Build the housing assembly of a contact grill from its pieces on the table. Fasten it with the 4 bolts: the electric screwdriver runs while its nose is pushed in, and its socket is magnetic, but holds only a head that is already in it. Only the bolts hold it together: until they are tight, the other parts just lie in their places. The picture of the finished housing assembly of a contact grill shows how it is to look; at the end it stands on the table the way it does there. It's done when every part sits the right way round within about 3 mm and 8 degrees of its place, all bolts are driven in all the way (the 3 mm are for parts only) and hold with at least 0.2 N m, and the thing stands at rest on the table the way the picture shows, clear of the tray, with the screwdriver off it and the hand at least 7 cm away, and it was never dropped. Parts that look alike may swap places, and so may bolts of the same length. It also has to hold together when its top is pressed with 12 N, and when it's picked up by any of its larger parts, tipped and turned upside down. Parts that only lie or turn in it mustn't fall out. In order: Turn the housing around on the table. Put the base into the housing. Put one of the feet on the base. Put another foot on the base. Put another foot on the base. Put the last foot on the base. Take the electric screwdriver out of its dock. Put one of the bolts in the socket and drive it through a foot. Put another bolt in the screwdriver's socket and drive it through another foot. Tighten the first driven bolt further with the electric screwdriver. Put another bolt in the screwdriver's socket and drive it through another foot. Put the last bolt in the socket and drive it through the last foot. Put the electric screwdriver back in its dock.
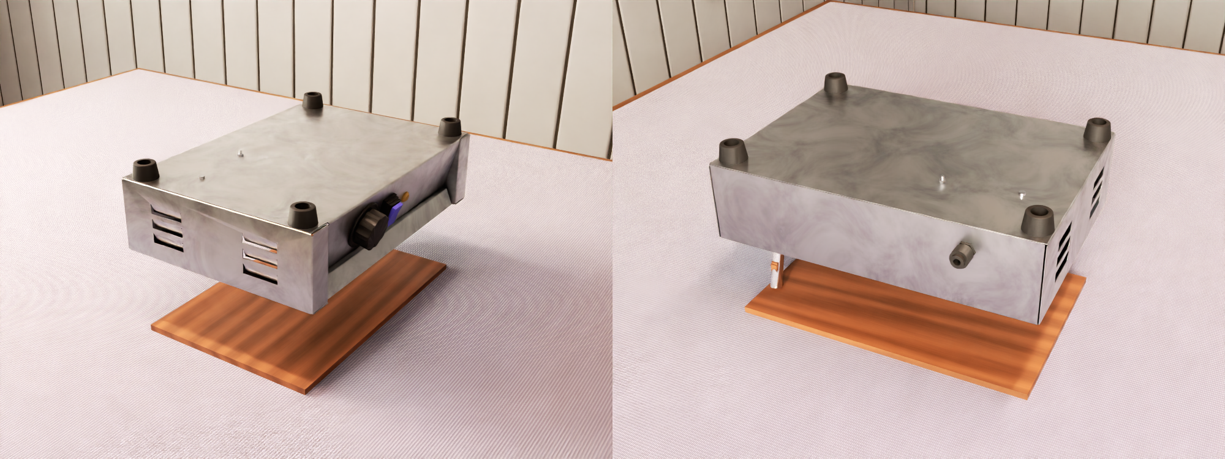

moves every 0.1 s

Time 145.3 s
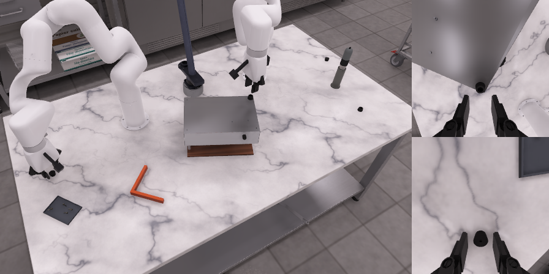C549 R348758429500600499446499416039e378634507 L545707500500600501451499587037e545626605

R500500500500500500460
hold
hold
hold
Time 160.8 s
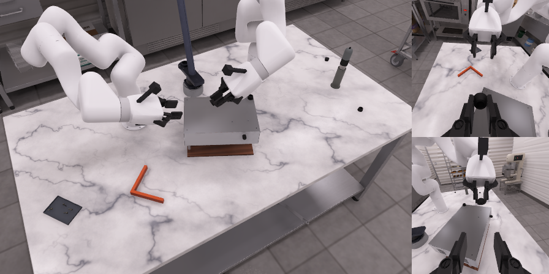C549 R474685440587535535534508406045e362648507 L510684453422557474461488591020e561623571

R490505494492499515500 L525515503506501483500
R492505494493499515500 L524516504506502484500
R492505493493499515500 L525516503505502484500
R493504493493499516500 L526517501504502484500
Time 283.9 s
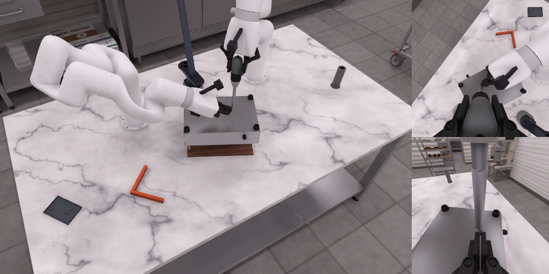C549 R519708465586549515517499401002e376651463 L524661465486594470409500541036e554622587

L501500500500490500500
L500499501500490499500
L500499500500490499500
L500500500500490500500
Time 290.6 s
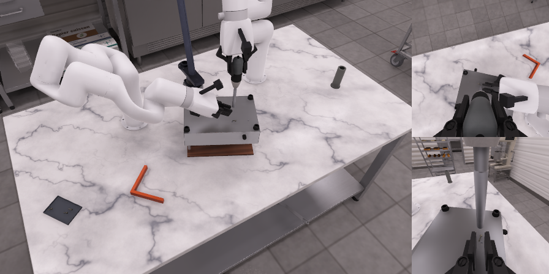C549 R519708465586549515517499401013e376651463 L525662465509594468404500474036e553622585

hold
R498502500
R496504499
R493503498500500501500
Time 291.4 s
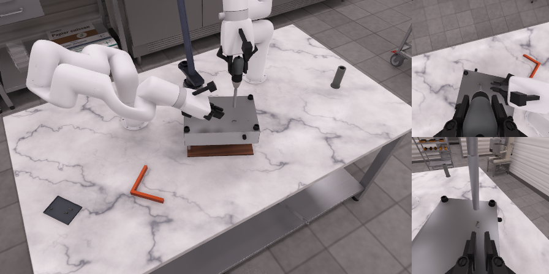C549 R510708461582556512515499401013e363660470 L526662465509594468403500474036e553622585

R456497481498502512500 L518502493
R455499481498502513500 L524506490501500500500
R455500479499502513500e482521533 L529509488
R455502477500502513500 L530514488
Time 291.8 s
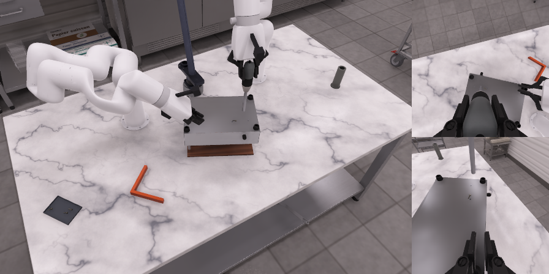C549 R493707453573568508512499401013e350673487 L534664462509594469403501474036e554622584

R456504477500502512500 L525516489
R454505476499502512500e495504523 L520516491
R452505475499502512500 L516514492
R451507476500502513500 L510509494
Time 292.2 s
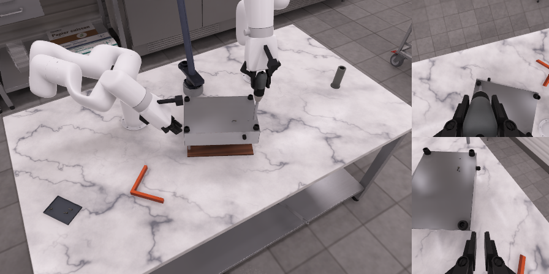C549 R471709442559581504508499400013e347676498 L546671457509595469404500474036e556622582

R451510478500502513500e501494517 L505506497
R454513479500502512500 L503501499
R454514476500502512500
R455514475500502512500e504488505
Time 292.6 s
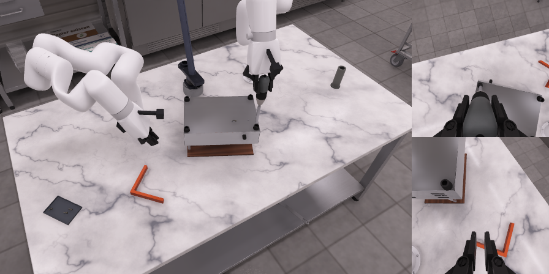C549 R451714432544590502505500400013e348673505 L547673456509595469404500474036e556622581

R454513474500503512500
R454513475500503512500
R453512475500502512500e506486499
R455514475500502512500
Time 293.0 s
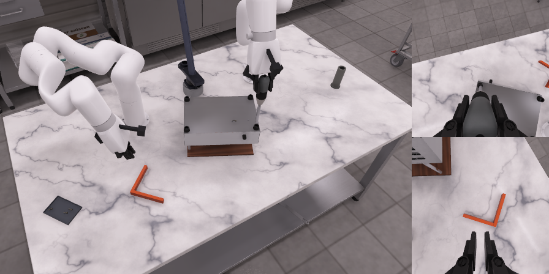C549 R433720422530595500501500400013e350668506 L547673456509595469404500474036e556622582

R458515475500502512500
R459517475500502512500e506487490
R458519476500503512500
R457520476500502513500
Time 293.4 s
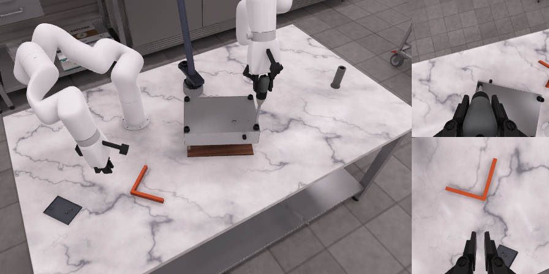C549 R412727410512599500498500400013e353662503 L547673456509594469404500474036e556622582

R457518476500502512500e506490486
R457519477500503512500
R459521478500503513500
R462521477500502513500e506495479
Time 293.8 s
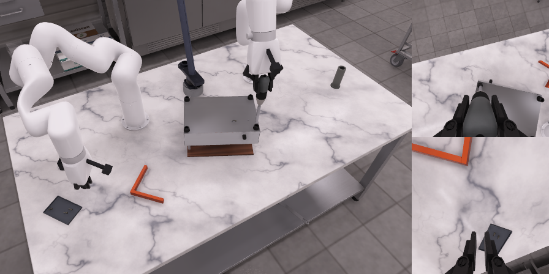C549 R394736399494600501494500400013e356658496 L547673456509594469404500474036e556622582

R461523477500502513500
R463523478500502513500
R467523479500502513500
R473521484501502511500
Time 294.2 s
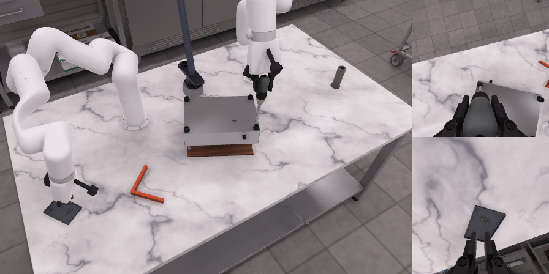C549 R378746390476597502491500400013e358657485 L547673456509594469404500474036e556622582

R480518490501502509500
R486513494500501507500
R491508497499501504500
R496503498499500502500
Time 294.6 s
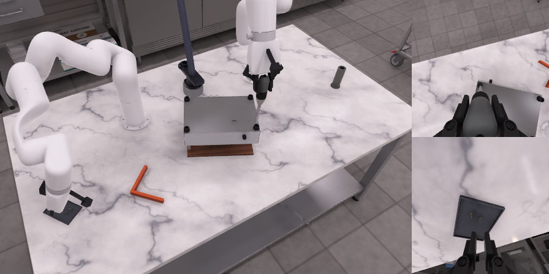C549 R371751387466594504488500401013e359658480 L547673456509595469404500474036e556622582

hold
hold
hold
hold
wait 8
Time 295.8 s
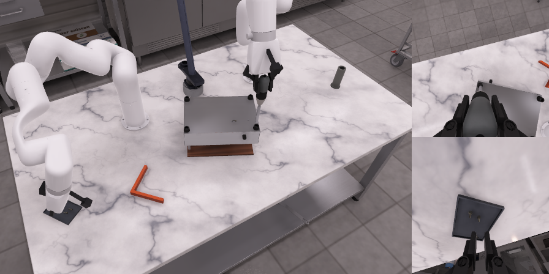C549 R371752387466594503489499401013e359658480 L547673456509595469404500474036e556622581

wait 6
L501501500
L501503500
L501504500
L501502500
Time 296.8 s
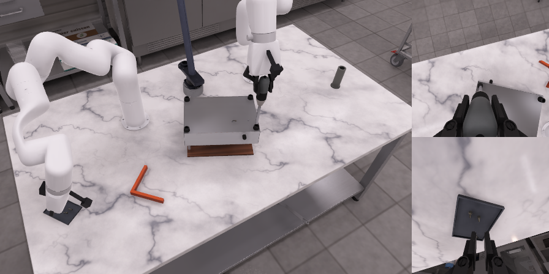C549 R371751387466594503489499401013e359658480 L547675456509594469404500474036e556622582

L501502500
L500503500
L500503501
L500502501
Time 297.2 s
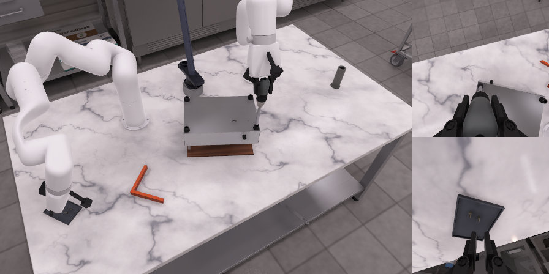C549 R371752387466594503489499401013e359658480 L548676456509595469404500474036e556622582

L500501500
hold
L500501500
L500500500
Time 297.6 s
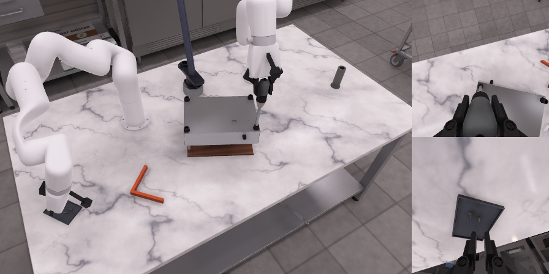C549 R371752387466594503489499401013e359658480 L548677456509594469404500474036e556622582

L501501500
L501501500
L501501501
L500500501
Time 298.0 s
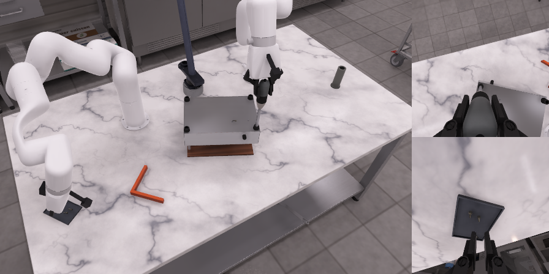C549 R371752387466594503489499401013e359658480 L548678456509595469404500474036e556622582

L500500500
hold
L499501500
L500499500
hold
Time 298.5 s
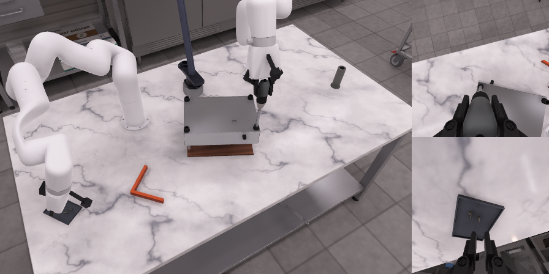C549 R371751387466594503489499401013e359658480 L548678456509595469403501474036e556622582

hold
hold
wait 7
L500500500
hold
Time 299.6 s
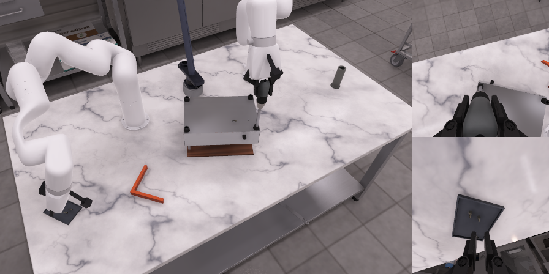C549 R371752387466594503489499401013e359658480 L548678456509594469404500474036e556622582

L500500501
hold
L499499500
L499499499
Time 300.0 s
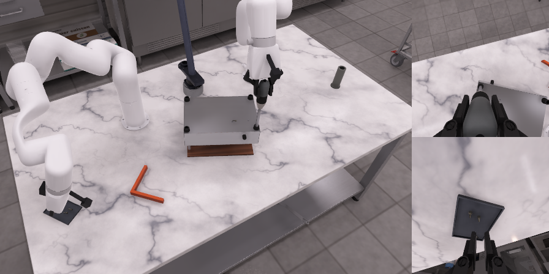C549 R371751387466594503489499401013e359658480 L548678456509594469404500474036e556622582

L499499498
L500499499
L501499501
hold
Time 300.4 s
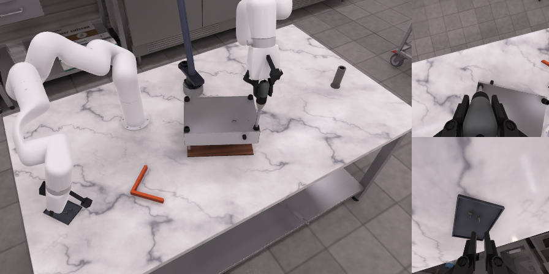C549 R371752387466594503489499401013e359658480 L548678456509595469403500474036e556622581

L501499501
hold
L499500500
hold
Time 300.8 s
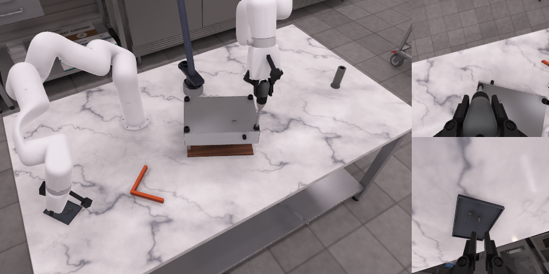C549 R371752387466594503489499401013e359658480 L548679456509595469404500474036e556622582

L498500500
L499499500
L500499500
L501499500
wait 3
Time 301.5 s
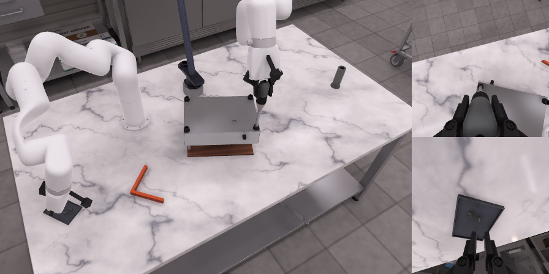C549 R371752387466594503489499401013e359658480 L548679456509595469404500474036e556622582

hold
L500499500
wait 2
L500502500
L500505501
L500508502
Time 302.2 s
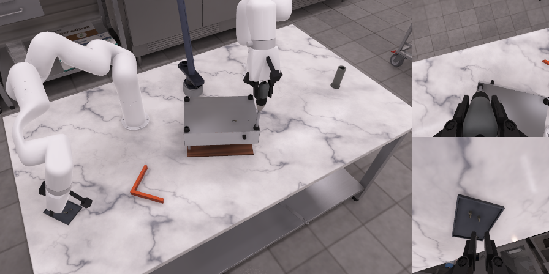C549 R371752387466594503489499401013e359658480 L548680456509594468404500474036e556622582

L500507502
L500508502
L501507501
L501507501
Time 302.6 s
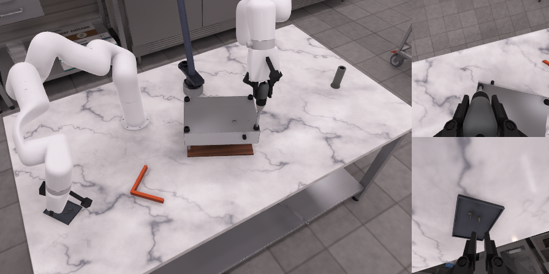C549 R371751387466594503489499401013e359658480 L548681456509594468403500474036e556622582

hold
hold
hold
L500507501
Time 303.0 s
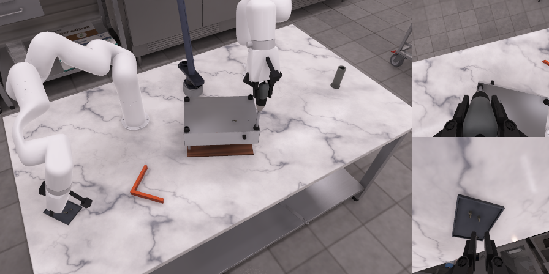C549 R371751387466594503489499401013e359658480 L548681456509594468404500474036e556622582

hold
L500507501
L500507501
hold
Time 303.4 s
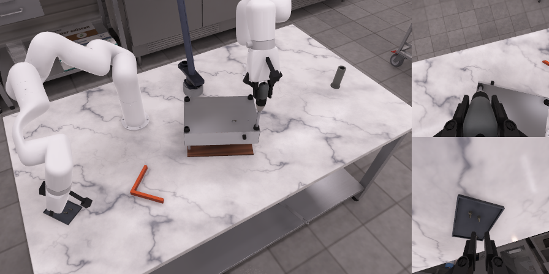C549 R371751387466594503489499401013e359658480 L548681456509594467404500474036e556622582

L500507501
L501508501
hold
L502507502
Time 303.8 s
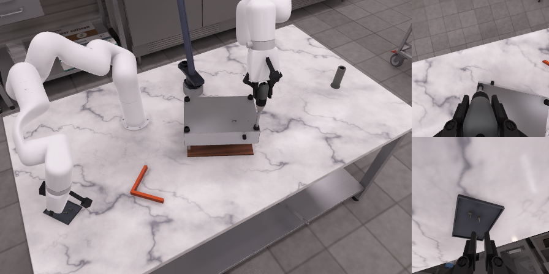C549 R371751387466594503489499401013e359658480 L548681456509594468403500474036e556622582

hold
L501507502
L500508502
hold
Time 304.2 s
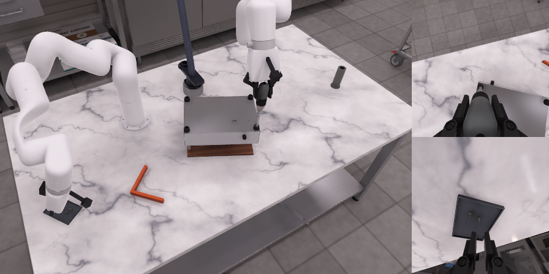C549 R371751387466594503489499401013e359658480 L548681456509594467404500474036e556622583

L499507501
hold
L501507501
hold
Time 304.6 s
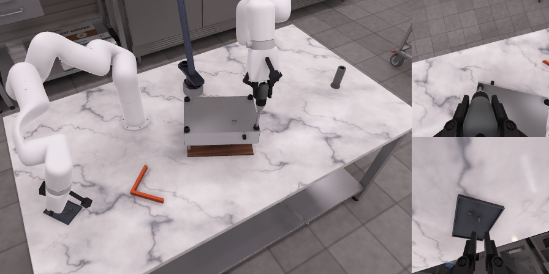C549 R371751387466594503489499401013e359658480 L548681456509594467404501474036e556622582

hold
hold
hold
L500508501e506500497
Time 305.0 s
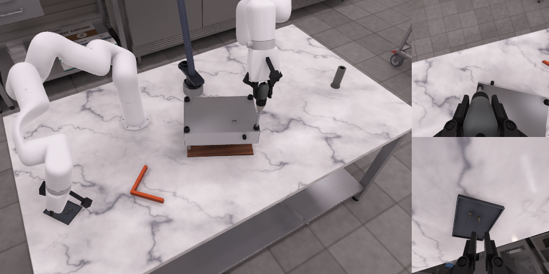C549 R371751387466594503489499401013e359658480 L548681456509594467404500474036e556622583

hold
hold
hold
hold
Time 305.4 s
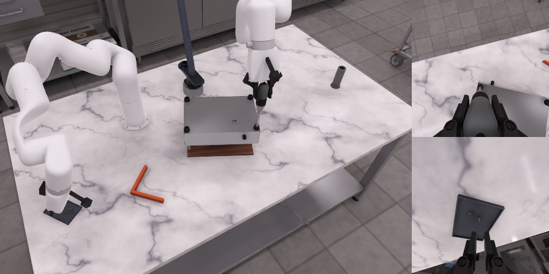C549 R371751387466594503489499401013e359658480 L548681456509594467404500474036e557622582

L501507501
hold
L501508501
hold
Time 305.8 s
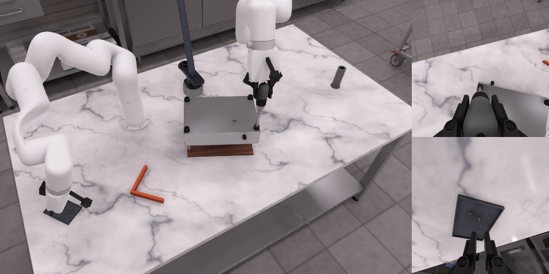C549 R371751387466594503489499401013e359658480 L548681456509594468404500474036e557622582

hold
hold
hold
hold
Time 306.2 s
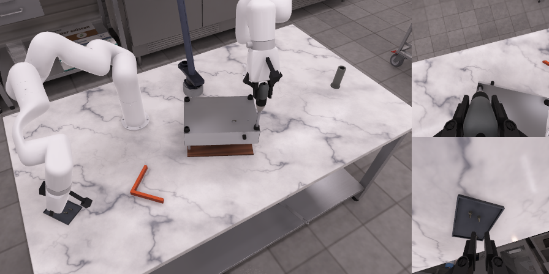C549 R371751387466594503489499401013e359658480 L548681456509594467404500474036e557622582

hold
hold
L500508502502500500500
hold
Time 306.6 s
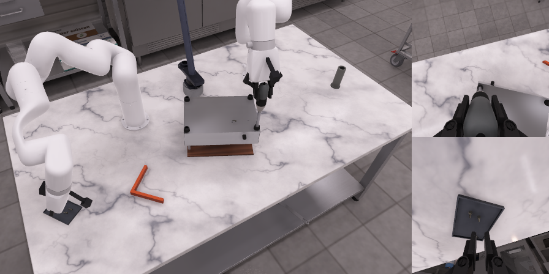C549 R371751387466594503489499401013e359658480 L548681456509594467404500474036e557622582

L501508502
hold
hold
L501508501
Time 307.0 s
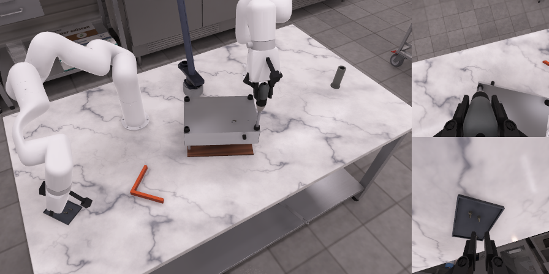C549 R371751387466594503489499401013e359658480 L548681456509594467404500474036e557622582

hold
hold
hold
hold
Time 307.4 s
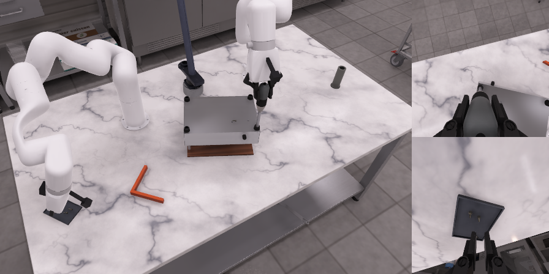C549 R371751387466594503489499401013e359658480 L548681456509594467404500474036e557622582

hold
hold
hold
hold
